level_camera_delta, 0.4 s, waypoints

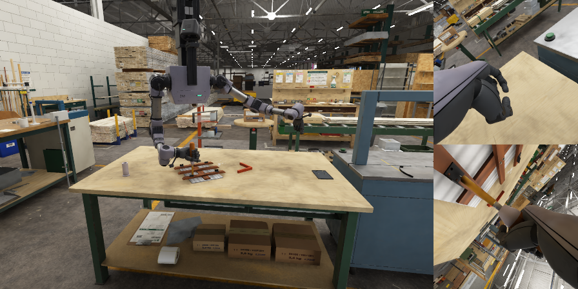R -100 468 1419, 90 10 -42, 40 13 91, 0, tips 35 62 104, 21 37 69, 5 36 69, -11 31 64, -25 29 62. L 641 393 1762, 12 98 -13, -32 -8 -94, 1, tips 16 -35 108, 22 -58 110, 5 -43 74, -11 -40 66, -27 -38 59. Base. Camera 1384, 0 26 97, 100 0 0

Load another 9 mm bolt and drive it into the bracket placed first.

R500503500500500501500t499503498i500510488m501510490r500512488l499511484 L500500500500500500501t500500500i500500500m500500500r500500500l500500500
